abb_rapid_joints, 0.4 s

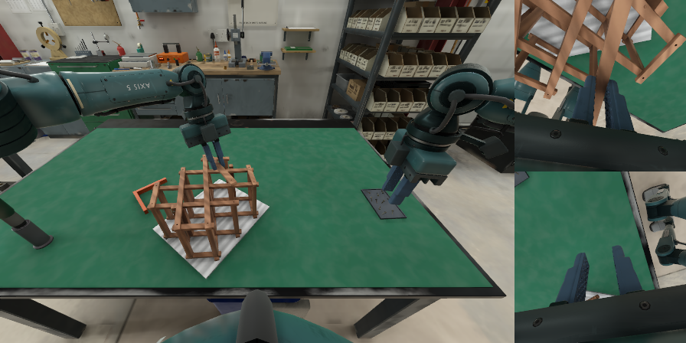R joints 118 64 -108 114 -76 92 148, 399 -289 272, 0 0 -100, -98 17 0, 30. L joints 105 25 -107 70 -57 85 70, 530 108 251, -17 -21 -96, 49 -87 10, 13. Torso joints 383. Base. Head 0 39. Camera 115 0 562, 77 0 -63, 0 -100 0
T_ROB_R: MoveAbsJ [118.1,64.4,-107.8,114.3,-76.0,92.2,148.2], vmax, fine, tool0;
T_ROB_R: g_MoveTo 29.9;
T_ROB_L: MoveAbsJ [105.4,24.5,-107.0,69.6,-57.2,84.8,69.6], vmax, fine, tool0;
T_ROB_L: g_MoveTo 13.1;
Set_torso [383.1];
Set_base [0.0,0.0,0.0];
Set_head [-0.1,39.2];

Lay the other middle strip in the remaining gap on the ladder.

T_ROB_R: MoveAbsJ [117.8,64.5,-108.0,114.5,-76.4,91.7,148.3], vmax, fine, tool0;
T_ROB_L: MoveAbsJ [103.6,14.7,-112.5,64.0,-70.0,79.1,58.6], vmax, fine, tool0;
T_ROB_L: g_MoveTo 0.0;
Set_torso [386.8];
Set_base [0.0,0.2,0.0];
